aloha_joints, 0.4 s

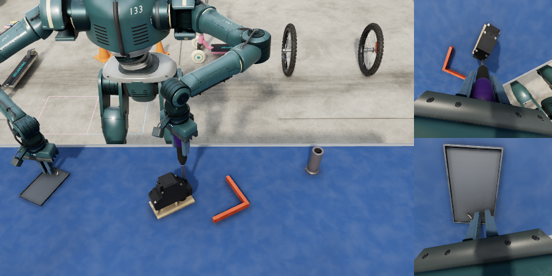R joints 54 58 -80 104 66 -74 -123, 404 -279 22, 1 1 -100, -15 -99 -1, 11. L joints 94 44 -94 96 -87 88 5, 486 206 223, 0 1 -100, -73 -68 -1, 35. Torso joints 407. Base. Camera 1233 290 1035, -69 -1 -72, 0 100 -1
[1.647, 0.764, -1.648, 1.675, -1.518, 1.544, 0.086, 0.32, 0.937, 1.012, -1.402, 1.821, 1.148, -1.291, -2.144, 0.10, 0.407, 0.000, 0.000, 0.000]

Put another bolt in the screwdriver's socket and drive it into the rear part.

[1.637, 0.767, -1.654, 1.678, -1.528, 1.528, 0.085, 0.00, 0.949, 1.016, -1.395, 1.832, 1.161, -1.310, -2.142, 0.10, 0.407, 0.000, 0.000, 0.000]
